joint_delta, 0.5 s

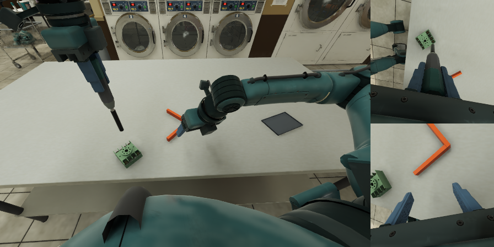R joints 86 56 -89 135 66 -73 -103, 397 -137 102, 39 22 -89, 14 -97 -17, 78. L joints 111 24 -85 85 -71 104 139, 465 80 278, -1 -2 -100, 97 -25 0, 29. Torso joints 286. Base. Head -17 46. Camera 106 -24 455, 66 -21 -72, -30 -95 0

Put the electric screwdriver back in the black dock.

R539590524421727362426500 L501499500499500501500471 B500500500
